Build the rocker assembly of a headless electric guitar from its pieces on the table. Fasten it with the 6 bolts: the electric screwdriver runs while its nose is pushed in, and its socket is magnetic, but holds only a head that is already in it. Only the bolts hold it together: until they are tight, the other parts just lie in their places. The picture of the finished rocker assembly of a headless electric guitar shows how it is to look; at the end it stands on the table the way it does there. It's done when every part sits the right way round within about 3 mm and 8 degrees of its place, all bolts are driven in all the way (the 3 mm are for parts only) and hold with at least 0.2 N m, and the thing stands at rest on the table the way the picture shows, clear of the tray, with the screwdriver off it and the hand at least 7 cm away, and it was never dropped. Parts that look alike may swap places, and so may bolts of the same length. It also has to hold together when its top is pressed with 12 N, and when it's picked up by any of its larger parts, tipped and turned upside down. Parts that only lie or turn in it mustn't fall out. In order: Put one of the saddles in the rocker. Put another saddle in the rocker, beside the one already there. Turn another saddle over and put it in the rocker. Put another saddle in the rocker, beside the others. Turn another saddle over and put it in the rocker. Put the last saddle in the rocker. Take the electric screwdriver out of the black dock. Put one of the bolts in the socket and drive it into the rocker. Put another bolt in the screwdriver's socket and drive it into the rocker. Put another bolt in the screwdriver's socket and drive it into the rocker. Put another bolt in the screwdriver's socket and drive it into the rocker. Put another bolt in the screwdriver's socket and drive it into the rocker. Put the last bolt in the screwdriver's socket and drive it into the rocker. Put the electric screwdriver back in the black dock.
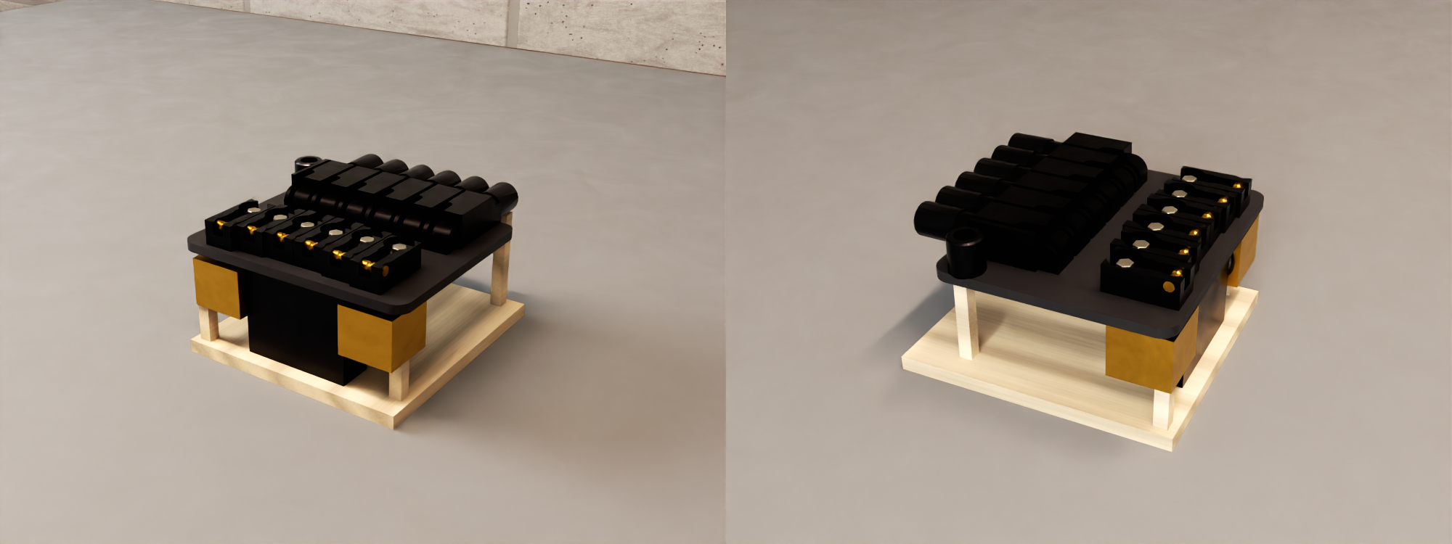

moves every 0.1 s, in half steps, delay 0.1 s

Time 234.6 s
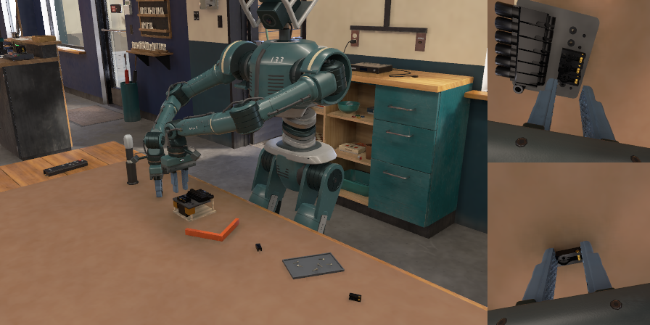C519 R414681677500600500493500600029e431597744 L443659635499600501422500437027e501585594

R502470496500498500500 L544490450501510499500
R508464490500490500500 L556486436501514499500e545482424
R511462485500482500500 L566484430500516500500
R514466479500474500500 L572486427500516500500
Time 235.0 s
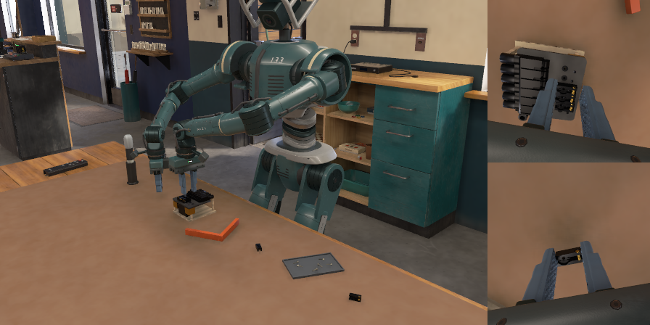C519 R415674675500600500488500599029e430595745 L452657624499600501417500444027e507583582

R517470474500466500500 L576490426499516499500
R520476471500462500500 L577494425500516497500e574480433
R521476470500462500500 L576498423500516497500
R523474469501462499500e488494475 L575502422500516500500
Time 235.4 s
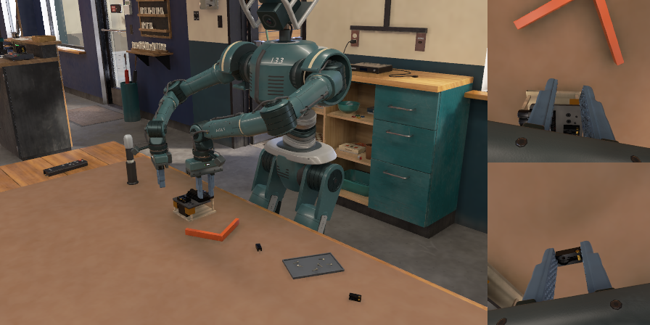C519 R419668670499600500464500593029e428594743 L468655608500600501411500454027e522579566

R524474467501462499500 L576510426500516500500
R523476466500462500500 L577516427499516499500
R523480469500464500500 L577522427499516499500
R520480471500464500500 L574526427500516500500e586490473
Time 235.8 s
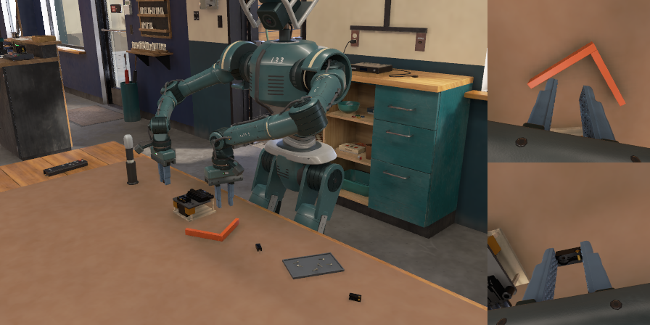C519 R424663663500600500439500580029e426594738 L484657593499600501406500465027e541577556

R518482473500462500500 L573530426501516499500
R520484471500462500500 L569534427500516500500
R521482470500462500500 L569538430499516499500
R523484469500462500500 L560538441499512499500
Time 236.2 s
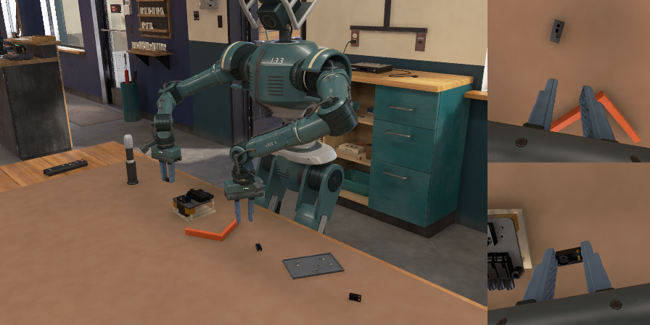C519 R428659657500600500420499560029e425594732 L499664577499600501403500476027e559576551

R520486468500462500500 L543536455500510500500
R521490470500462500500 L524528473500506500500
R521492470500462500500 L511520488
R521496467500462500500e498496464 L502510496
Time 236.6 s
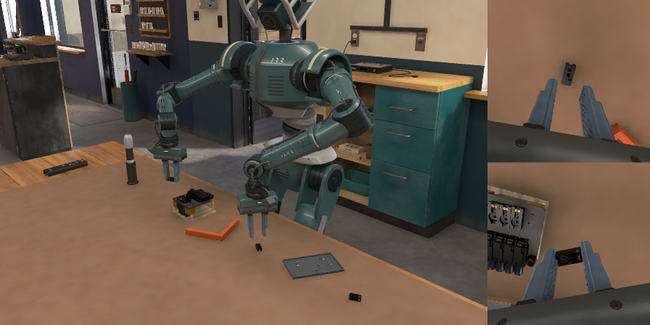C519 R433656650499600500406499535029e424594726 L507671569500600501402500483027e568577551

R520498468500462500500
R520498468500462500500 L499502501
R519500470500462500500
R519500470500464500500
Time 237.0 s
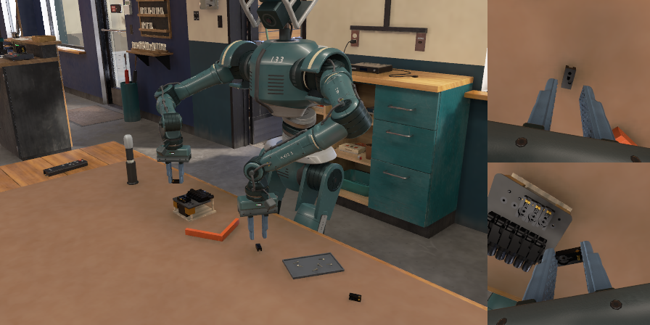C519 R437656644499600500400499508029e423594718 L507672569500600501402500483027e568577551

R520500471500464500500
R521502470500462500500
R521504470500462500500
R523504469500462500500
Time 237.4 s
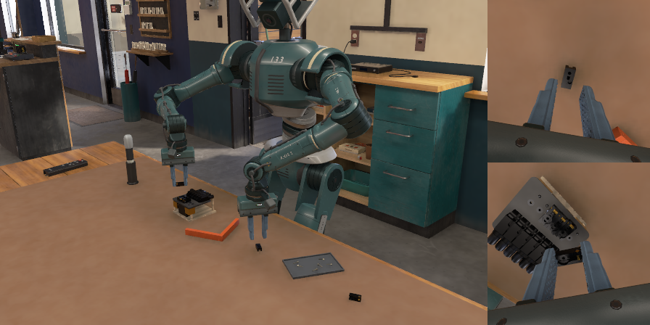C519 R442656637499600500402499480029e424594711 L507672569500600501402500482027e568577551

R521504467500462500500
R521506467500462500500
R521508470499464499500
R521510473499466499500
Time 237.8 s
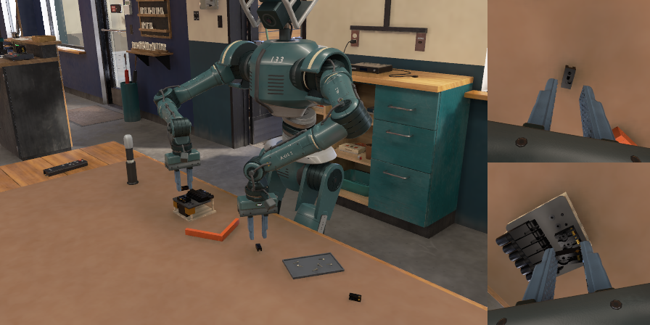C519 R446658630500600500411500454029e425595703 L507672569500600501402500482027e568577551

R517516477500470500500
R511520485500478500500
R506524492500488500500
R503524497e503504494
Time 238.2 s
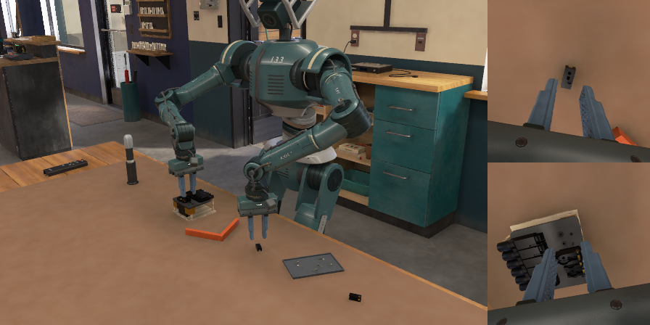C519 R449661626500600500422500438029e427596698 L507672569500600501402500482027e568577551

R501518499499498501500
R499510499
R500504500500500500500
hold
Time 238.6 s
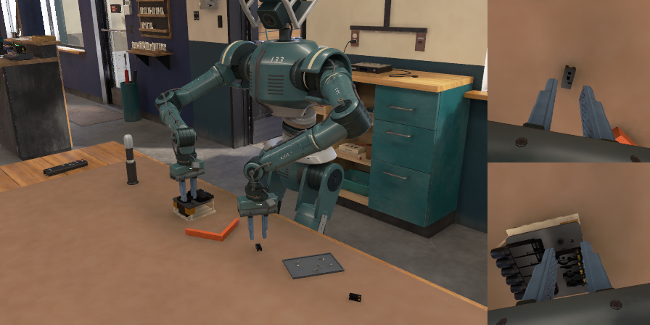C519 R450665626500600499423499436029e427597697 L507672569500600501402500482027e568577551

hold
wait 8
R500502503
hold
R500506506
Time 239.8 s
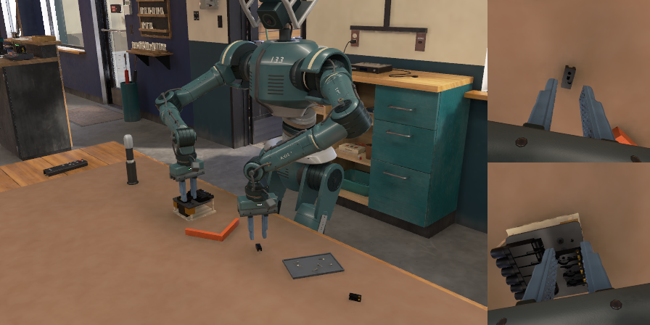C519 R450665626500600500423499436029e427597697 L507672569500600501402500482027e568577551

R498508504
R499512501
R500512500
R500500500
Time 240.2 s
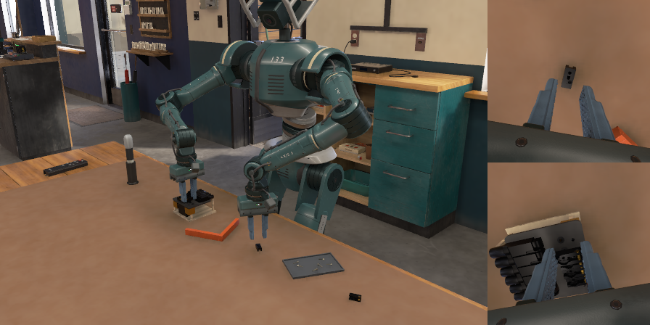C519 R450665627500600500423500436029e427597698 L507672569500600501402500482027e568577551

hold
R499500501
hold
hold
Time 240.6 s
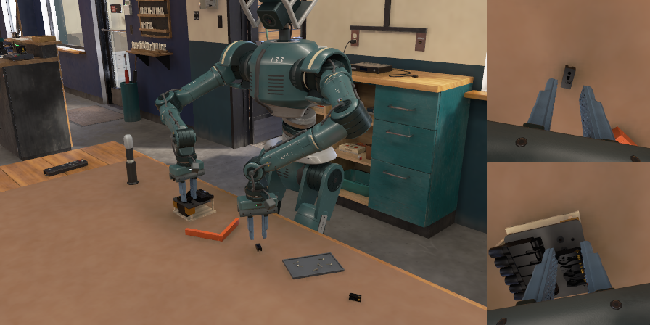C519 R449665627500600500423499437029e427597698 L507672569500600501402500482027e568577551

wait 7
R500498500
R501498499
R500502497
R500506497
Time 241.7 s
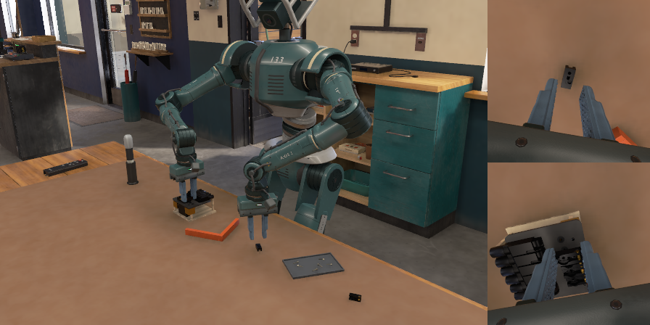C519 R450665627500600500423499436029e427597698 L507672569500600501402500482027e568577551

R500510500
R500510500
R500510500
R500510500
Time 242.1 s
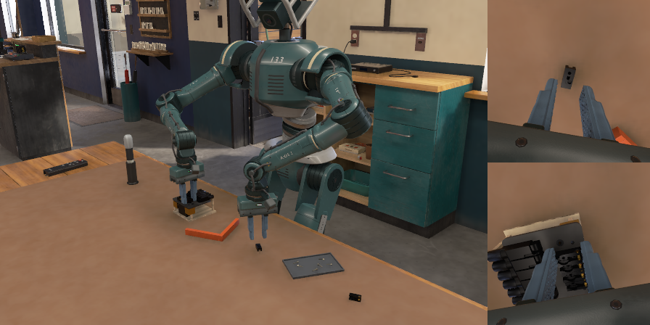C519 R450667626500600500423499436029e428598697 L507672569500600501402500482027e568577551

R500508500
R500506500
hold
R500500500
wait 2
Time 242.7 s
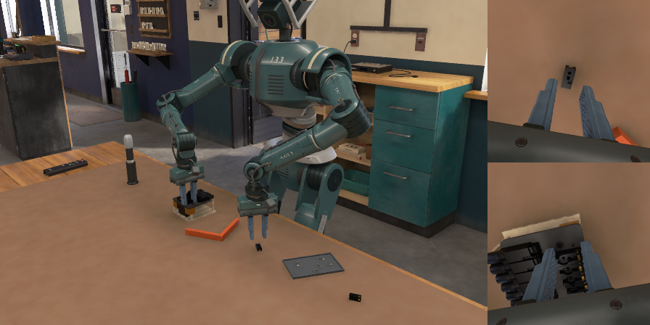C519 R450668627500600500423500436029e428598697 L507672569500600501402500482027e568577551

hold
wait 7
R500500500500500500515
R500500500500500500505
hold
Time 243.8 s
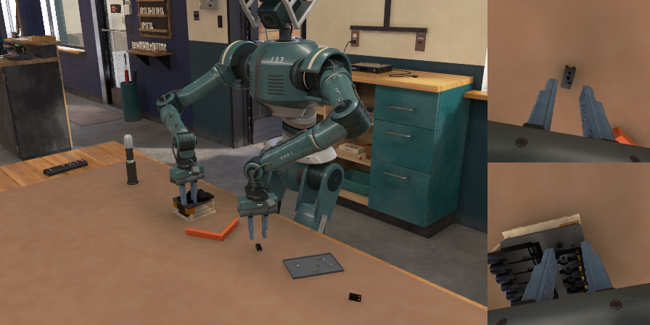C519 R450668627500600500423499436034e428599697 L507672569500600501402500482027e568577551

hold
R500500500
hold
hold
hold
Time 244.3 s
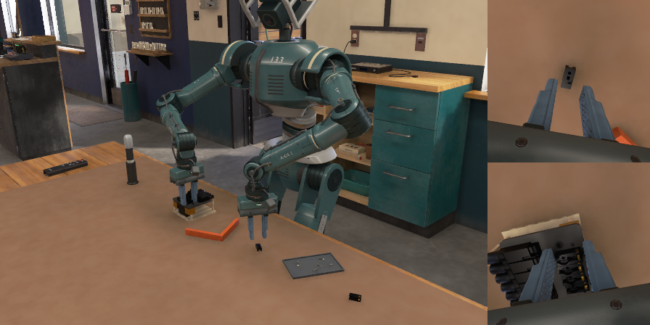C519 R450668626500600500423499436034e428599697 L507672569500600501402500482027e568577551

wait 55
L500502500
R500496500 L500508500
R500490500 L500516500
R500482500 L500524500
R501476501 L499528499
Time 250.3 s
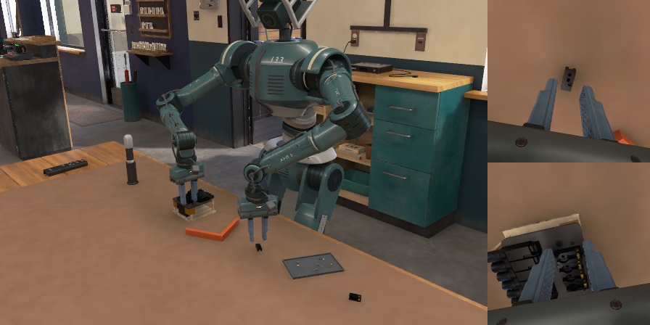C519 R450667626500600499423499436034e428598697 L507674569500600501402500482027e567578551

R501474501 L501528499
R500476500 L501522499
R499482499 L500514497
R499490499 L500508497
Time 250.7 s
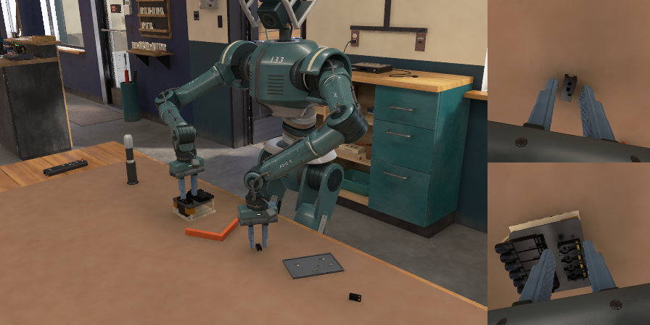C519 R450662627500600499423499436034e427596698 L507679568500600501402500482027e566581552

R500496500
hold
hold
L500500500500500500473
hold
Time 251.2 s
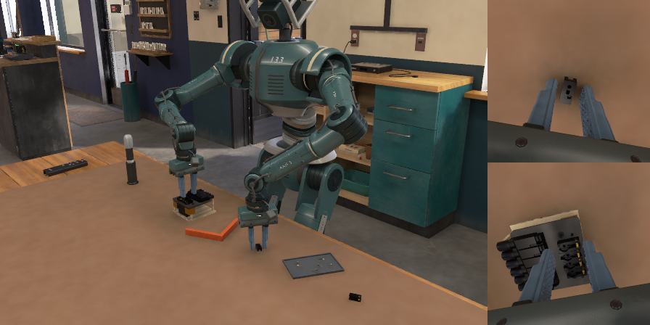C519 R450661627500600500423499436034e427596698 L507680568500600501402500482027e565581552

hold
hold
hold
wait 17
R500498500499498499509 L500496500
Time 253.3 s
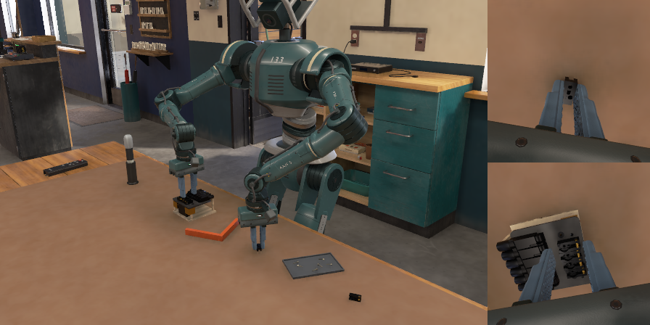C519 R450661627500600500423499436034e427596698 L507680568500600501402500482013e565581552

R500496500496498498500 L500492500
R503492500490494495500 L499482501
R504488499485490492500 L497472506501498501500
R504484499479486489500 L491466511507494505500
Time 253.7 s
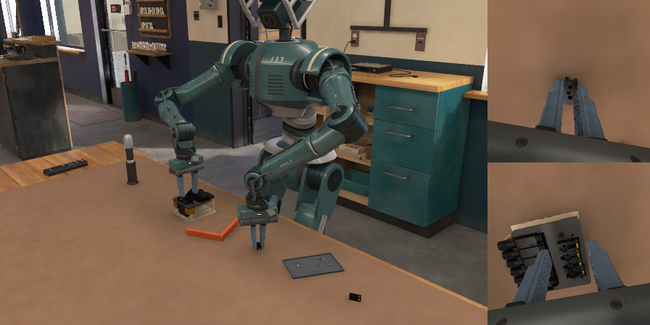C519 R450660626501600496424499435043e426596700 L507678568500600501402500482013e566581552

R506480497475484487500 L483464520515490508500
R506480497474484486500 L476466527524486511500
R509480498471484486500 L471468534528484513500
R507480499469484487500 L470470535530482516500
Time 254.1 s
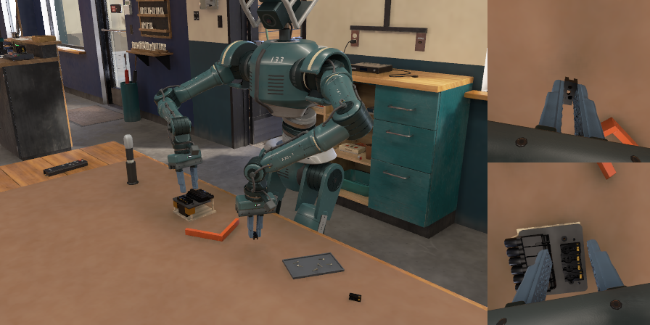C519 R451656626511597480431493428043e424595709 L504671572494599511403497476013e569578551

R506478497469484490500 L470468535532480514500
R506478497469484490500 L468468537533480513500
R506476497469484490500 L468468537535482512500e506500500
R507476499471484491500 L468468537533482510500
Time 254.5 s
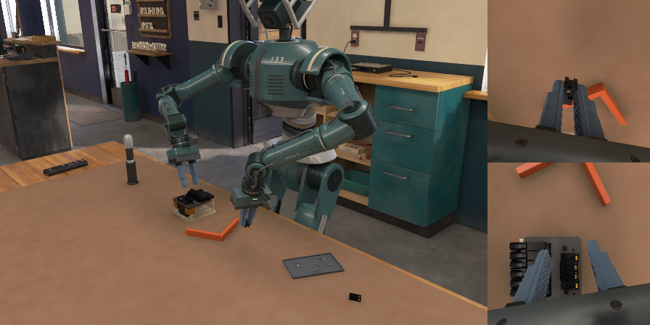C519 R453651625523589461439482423043e424596720 L498664580482593531408495461013e573579552

R506472497469486493500 L468464537533482510500
R507474499468486491500 L470464538535484509500
R507472499468486491500 L467462538535484509500
R507474499468486494500 L468464537536486507500
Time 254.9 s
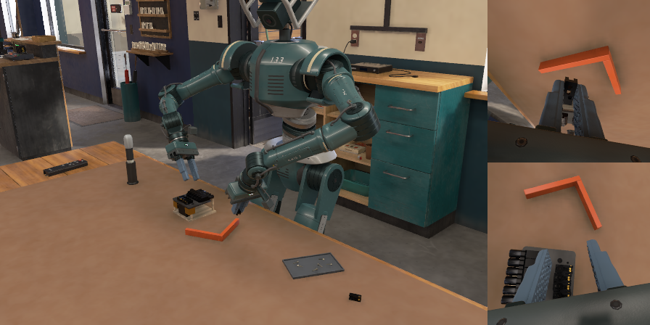C519 R454645625533577445446467422043e425596730 L491657588470581550414500449013e574580552

R507474499468488494500 L473464535538486506500
R506474500466490495500 L471462534538486506500
R506476500466490495500 L469462534537488505500
R506476500466490495500 L467464532537488505500
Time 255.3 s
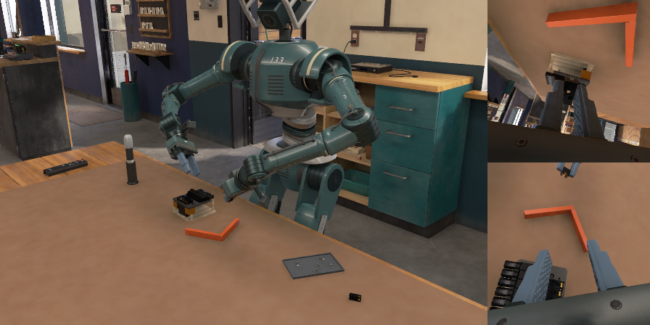C519 R456640625541561432452451427043e428597737 L485649596461564566420511442013e574584553

R504474502465490497500 L467464532538488503500
R504472502465492497500 L469462531538490503500e488524508
R506474500465492497500 L470460532538492503500
R506474500463494498500 L469460531540492502500e489540515
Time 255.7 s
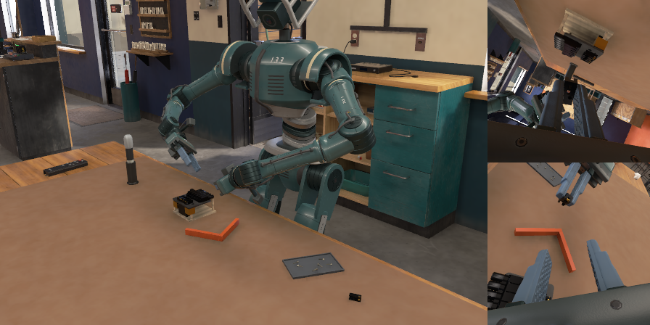C519 R456634625547541422455436438043e432601743 L478642603453543577424525440013e572590554

R506472500463494498500 L470462532540494502500e492556524
R506472500466496498500 L470462532540496502500e491562529
R506474497469496498500 L470462532540496502500e488562535
R507480493473498500500 L473464530538496501500e487560536
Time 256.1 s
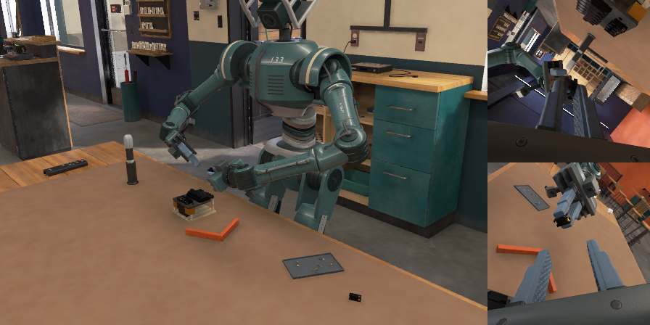C519 R458628625551520416456423455043e439609746 L471633610450519584426541447013e570600559

R512486486480500499500 L476468527535498500500
R512494484489500499500 L482474522528500501500e487544531
R511498485494500500500 L487480515520500501500
R508500490 L494490508511500501500
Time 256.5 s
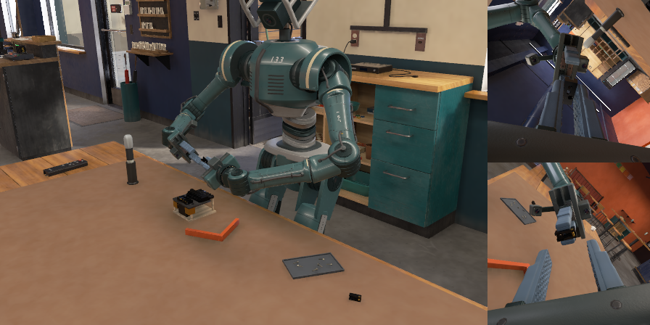C519 R460625623552507415455417466043e444615744 L466626616448497586426553457013e567611566

Re496498496
hold
hold
hold
